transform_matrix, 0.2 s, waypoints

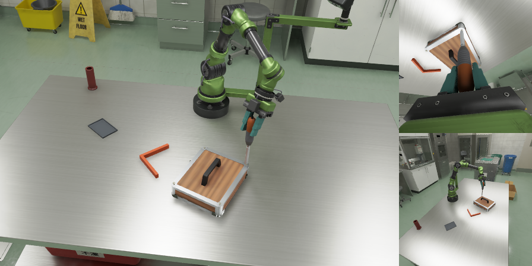R 424 162 231, 31 -26 -91, 64 77 0, 33. Camera 1494 81 1092, -76 -7 -64, -11 99 3
matrix: -0.704 0.638 0.311 0.424 0.584 0.770 -0.257 0.162 -0.404 0.001 -0.915 0.231; gripper: 0.033

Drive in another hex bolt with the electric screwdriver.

matrix: -0.694 0.650 0.308 0.424 0.594 0.760 -0.265 0.162 -0.406 -0.001 -0.914 0.234; gripper: 0.023
